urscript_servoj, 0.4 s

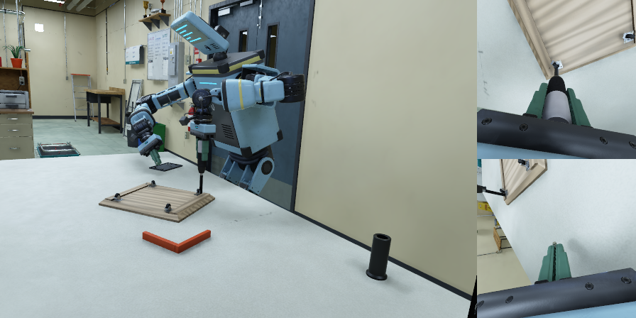R joints 84 34 -94 102 -83 37 16, 400 12 59, -12 73 -67, 54 -52 -66, 2. L joints 118 81 -106 120 86 -81 39, 384 408 164, -1 1 -100, 0 -100 -1, 31. Torso joints 447. Base. Camera 966 1506 419, -55 -81 -20, -83 55 6
servoj([1.4653, 0.5909, -1.6399, 1.7764, -1.4555, 0.6484, 0.2857]) # right
rq_move(251) # right
servoj([2.0540, 1.4086, -1.8482, 2.0915, 1.4973, -1.4169, 0.6859]) # left
rq_move(183) # left
set_torso([0.447])
set_base([0.000, 0.000, 0.0000])

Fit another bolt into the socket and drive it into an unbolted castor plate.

servoj([1.2511, 0.5040, -1.3872, 1.5864, -1.1864, 0.6989, -0.6012]) # right
rq_move(255) # right
servoj([2.0395, 1.4117, -1.8592, 2.0901, 1.4824, -1.3902, 0.6833]) # left
rq_move(254) # left
